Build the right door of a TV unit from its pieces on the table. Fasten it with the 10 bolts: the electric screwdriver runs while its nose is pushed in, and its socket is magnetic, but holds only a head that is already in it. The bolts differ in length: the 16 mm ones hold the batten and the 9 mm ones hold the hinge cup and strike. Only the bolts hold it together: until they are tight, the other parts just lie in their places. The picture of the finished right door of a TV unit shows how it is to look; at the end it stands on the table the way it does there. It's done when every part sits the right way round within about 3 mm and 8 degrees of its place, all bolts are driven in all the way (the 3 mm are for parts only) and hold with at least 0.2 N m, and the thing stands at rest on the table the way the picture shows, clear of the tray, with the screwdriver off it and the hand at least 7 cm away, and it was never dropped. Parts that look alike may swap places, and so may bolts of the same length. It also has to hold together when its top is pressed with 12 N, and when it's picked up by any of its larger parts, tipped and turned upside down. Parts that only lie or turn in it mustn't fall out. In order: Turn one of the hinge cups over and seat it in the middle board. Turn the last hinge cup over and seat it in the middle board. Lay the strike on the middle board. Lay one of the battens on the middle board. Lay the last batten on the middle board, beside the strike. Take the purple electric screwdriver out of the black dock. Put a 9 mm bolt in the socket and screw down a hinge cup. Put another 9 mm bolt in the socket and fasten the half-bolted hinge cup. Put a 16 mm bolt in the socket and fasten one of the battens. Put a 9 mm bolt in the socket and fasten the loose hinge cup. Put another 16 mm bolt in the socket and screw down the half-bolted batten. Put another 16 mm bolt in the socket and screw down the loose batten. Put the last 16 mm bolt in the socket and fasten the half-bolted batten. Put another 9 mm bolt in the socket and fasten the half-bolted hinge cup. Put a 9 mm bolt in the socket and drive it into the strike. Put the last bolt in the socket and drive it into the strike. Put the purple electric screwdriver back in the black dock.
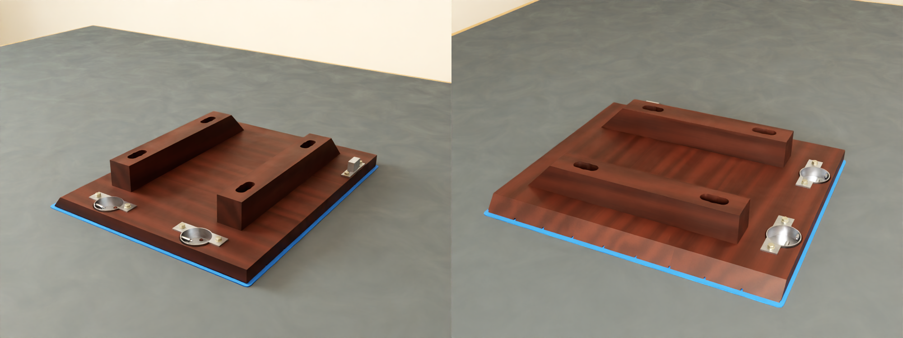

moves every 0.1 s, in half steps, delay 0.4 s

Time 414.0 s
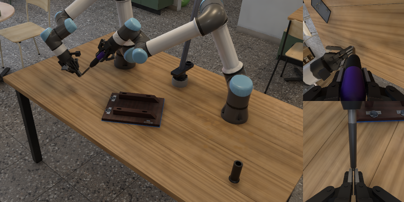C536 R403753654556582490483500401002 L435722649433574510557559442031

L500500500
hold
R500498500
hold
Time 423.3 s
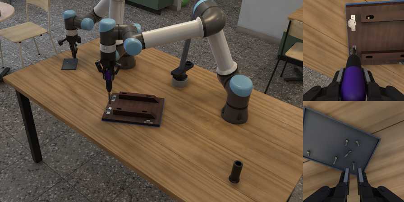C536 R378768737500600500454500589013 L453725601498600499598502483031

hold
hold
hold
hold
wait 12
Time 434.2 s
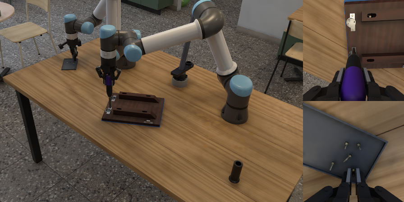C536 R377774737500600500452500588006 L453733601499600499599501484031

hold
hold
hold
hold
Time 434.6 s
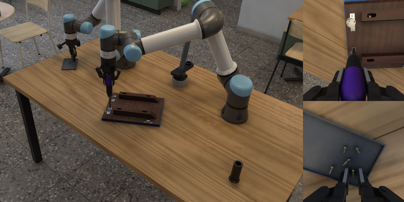C536 R376774736500600500454500589016 L453733601499600499599501483031

hold
hold
R503494501
R503488503500500500497
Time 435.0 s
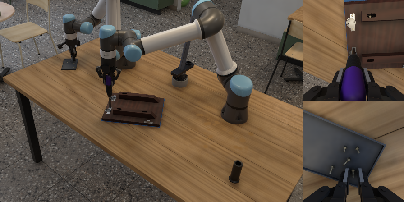C536 R376774736500600500454500589014 L453733601499600499599501483031

R503486503
R505488502
hold
R503498501
hold
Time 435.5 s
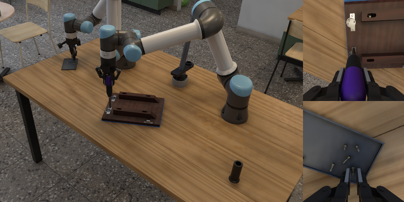C536 R376772737500600500454500589012 L453733601499600499599501483031

hold
hold
hold
hold
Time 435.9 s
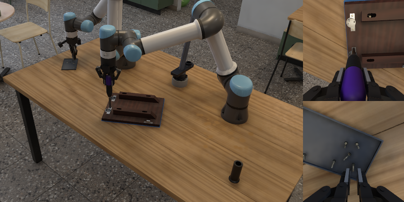C536 R377771737500600500454500589011 L453733601499600499599501483031

hold
hold
hold
hold
hold
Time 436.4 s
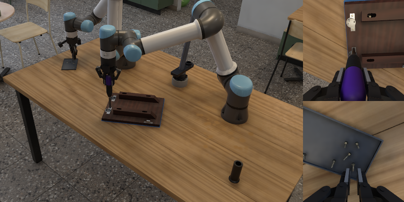C536 R377771737500600500454500589011 L453733601499600499599501483031

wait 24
R500502500500500500503
R500504500
R501506502500500500494
R501508502
R501510502
R501510502
R500508500
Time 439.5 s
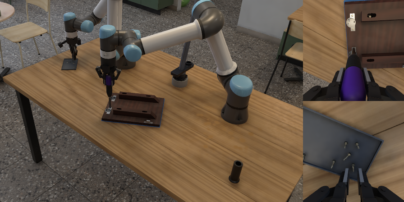C536 R377771737500600500454500589014 L453733601499600499599501483031

R499506498
R499504498
R502504499
R502504499500498500500
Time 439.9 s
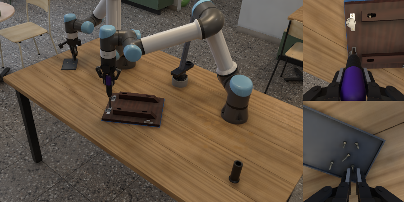C536 R377773737500600500454500589008 L453733601499600499599501483031

hold
R500502500500500500500
R500502500500500500495
hold
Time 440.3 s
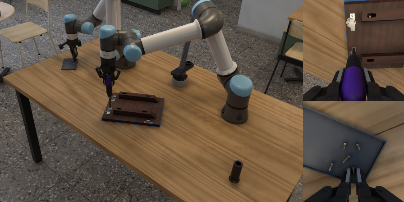C536 R377774737500600500454500589008 L453733601499600499599501483031

R500502500500500500494
hold
hold
hold
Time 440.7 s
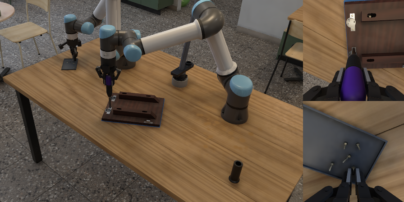C536 R377774737500600500453500588002 L453733601499600499599501483031

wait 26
R502498499 L501508502
R501492497500498500500 L503502501
R503484488496490500500 L503488501
R506480475493480499500 L503474503
R510480456486464498500 L501456506501500502500
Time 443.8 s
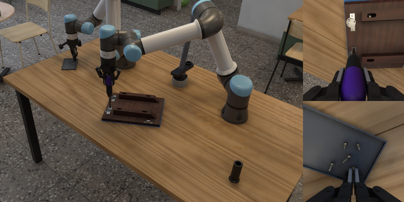C536 R377774737500600500453500589002 L453733601499600499599501483031

R516484438480450496500 L498440510
R518486428476442496500 L493446523502500508500
R517486422473436495500 L485458540504500518500
R518486424473436495500 L477478561504500529500
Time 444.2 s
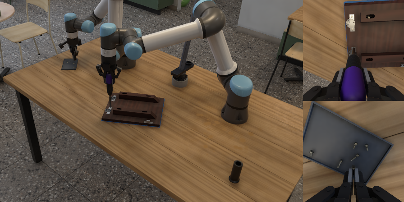C536 R378772734500600498447502585002 L453731601498600499599501483031

R520488425473436495500 L471494577505500535500
R520488425472436495500 L466502588505500540500
R518488424473436495500 L461506593506500541500
R519486421473434495500 L459506593507500543500
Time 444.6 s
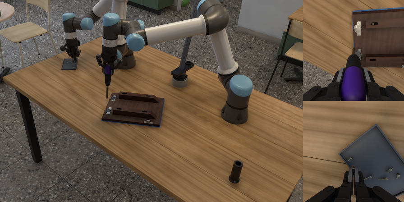C536 R382768717509598482414517549002 L451720608488599501598512483031

R522488419473434493500 L460502591508500542500
R522486419473436493500 L466502584508500541500
R522486419473436493500 L470504573506500537500
R521484422472436495500 L478504557506500528500
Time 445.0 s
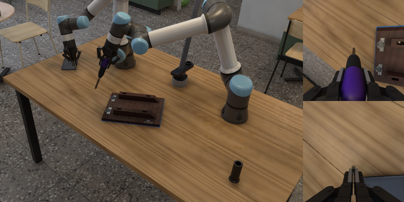C536 R386765700523593472403524499002 L443720627461592504591539484031

R522484424472434495500 L486504542504500518500
R522484424473434495500 L493502523
R520488425475436494500 L497500508500502504500
R522488424474438492500
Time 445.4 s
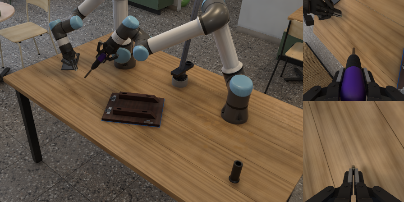C536 R391762683541586470417523450002 L436721644438578509577563487031

R522488428475442494500
R523484441479452497500
R524480456485466496500
R519482474492482497500
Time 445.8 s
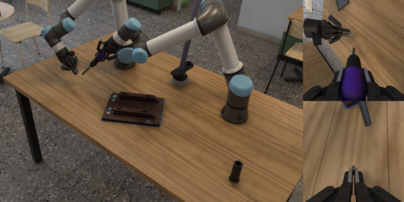C536 R395759667557580479452512413002 L435722648433574510573567487031

R514488487
R507494497497498499500
hold
R500500500
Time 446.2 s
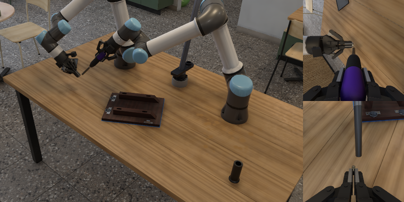C536 R400755656564576488481501402002 L435722648433574510573567487031

hold
hold
hold
hold
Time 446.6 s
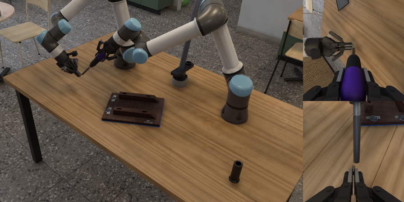C536 R401754655565575488483499401002 L435722648433574510573567487031

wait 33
R501500497
R504500494
R505500491
R505498496
R504496498
hold
R502496499
R503496501
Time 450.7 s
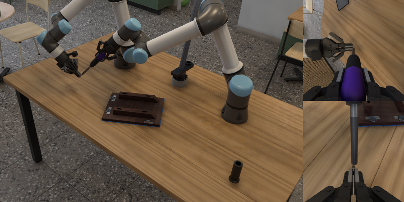C536 R402754654565575489483500401002 L435722648433574510573567487031

R502496499
R504498498
hold
hold
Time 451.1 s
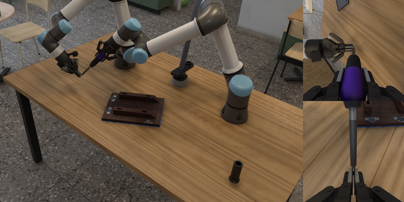C536 R403754653565575489483500401002 L435722648433574510573567487031

hold
hold
hold
hold
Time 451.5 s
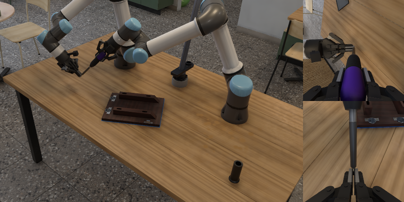C536 R403753653564576489483500401002 L435722648433574510573567487031

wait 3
R503498501
R503496501 L498500501498502501500
L498502501490512502500
R502498499502500499500 L498504501480522505500
L498504501476526505500
L498504501476528505500
L498502501476528505500
L498502501476528505500
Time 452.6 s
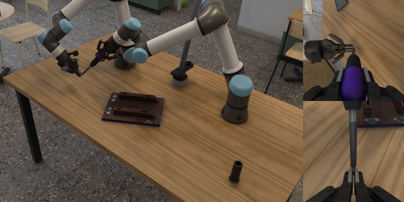C536 R403753653564576489483499401002 L435721648433574510572567482031

L498502501476526505500
L498502501479522503500
L498500501498504501500
L498500501514486498500
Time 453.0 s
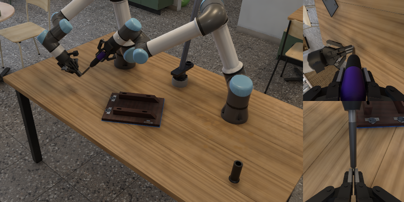C536 R403753653564576489483500401002 L435722648433574510563564456031

L498502501519480498500
L498502501514484498500
L500502500
L500502500503498501500
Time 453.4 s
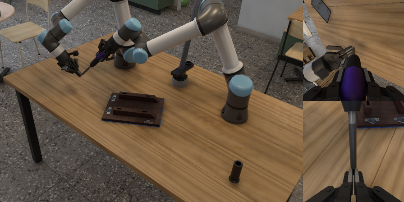C536 R403753653564576489483500401002 L435722648433574510556559442031

hold
hold
L498500501
hold
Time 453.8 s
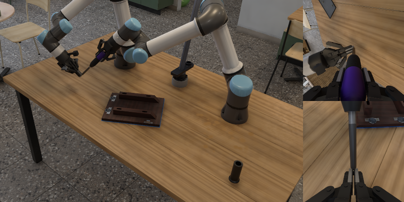C536 R403753653564576489483500401002 L435722648433574510563563454031

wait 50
R502500499500500500514
R502500499500500500507
hold
hold
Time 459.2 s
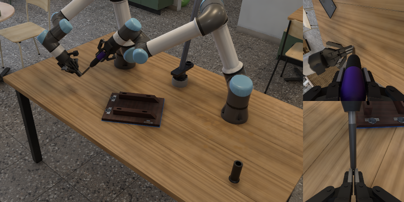C536 R403753653564576489483500401002 L435722648433573510563563455031

hold
hold
R498502501
R495506503
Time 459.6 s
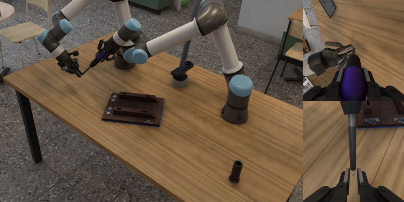C536 R404753653564576489483500401013 L435722648433574510563563455031

R491508504
R485510505500502500500 L503496501
R480508509502506499500 L508492498500500500500
R476502515504514500500 L519486493501498497500
R476498524509526500500 L533482489501496493500
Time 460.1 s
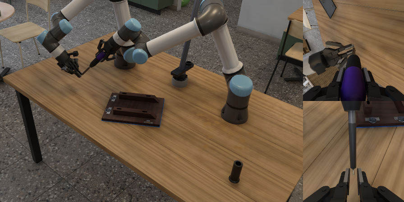C536 R403754653564576489483500401013 L435722648433573510563563455031

R479500540517542499500 L550476484500494487500
R481506550522554499500 L569476477500492480500
R484510556522560499500 L587478469500490476500
R486512555522562501500 L596482465500488471500
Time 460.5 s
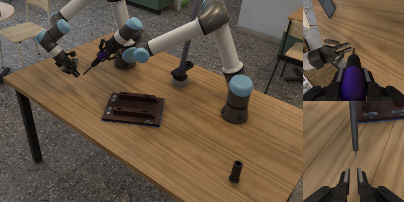C536 R398755656563576486475503403013 L438720647434575510564563456031

R486512555524562500500 L602482462501486469500
R484512556526562499500 L605484461500484467500
R485514558526562499500 L605488461500484467500
R484512556524562500500 L600490463500486467500
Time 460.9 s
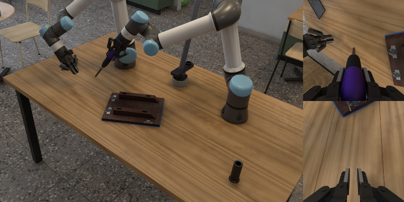C536 R395756667556578473439517422013 L454716642445583506575552460031

R481512555524562500500 L599488461500486467500
R480512553524562500500 L597484462500486467500
R483512554526562499500 L592484466501486469500
R485512558526562499500 L586490472499488470500
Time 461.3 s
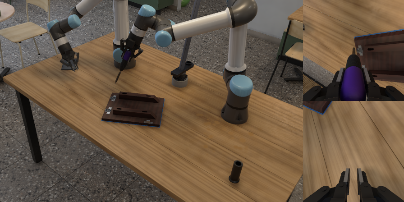C536 R391759679542583464412529463013 L476713633466594502589533469031

R485512559527562501500 L569504477500490476500
R485510558527562501500 L547520483501492482500
R483510558526564499500 L527532492499496489500
R485514558526564499500 L513538499
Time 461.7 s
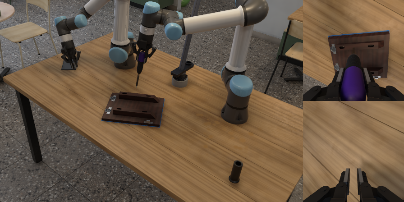C536 R388762691526589463406532513013 L496711625487599500597513479031

R486514557526560499500 L502528499
R485512559526560499500 L500518500
R484510560526562499500 L500506500
R482510561526562499500
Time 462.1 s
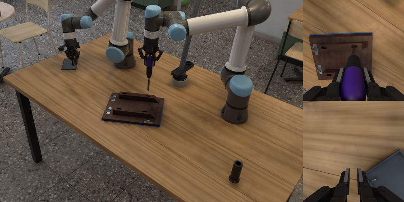C536 R384764704511595471425527560013 L505716622498600499599502483031

R486510555524558500500
R490510544522550499500
R493508534517538499500
R495504522512524501500
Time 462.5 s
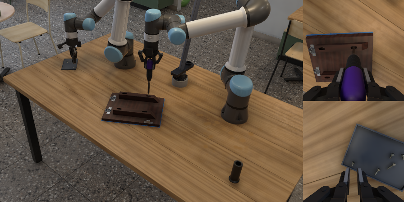C536 R382766715503599483456516588013 L505720622498600499599502483031

R498500510507510501500
R499500503
hold
hold
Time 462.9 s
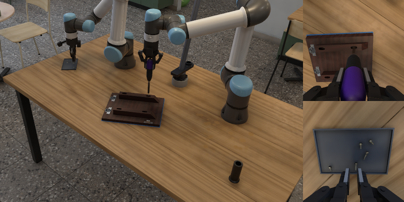C536 R379768726500600498494502600013 L505720622498600499599502483031

hold
hold
hold
hold
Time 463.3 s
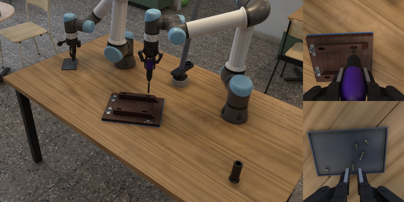C536 R379769727500600500497500600013 L505720622498600499599502483031

hold
hold
hold
hold
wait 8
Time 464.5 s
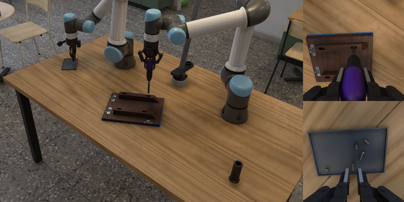C536 R379769727500600500496500600013 L505720622498600499599502483031

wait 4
L500500500
L500506500
L500510500
L500512500
L500512500
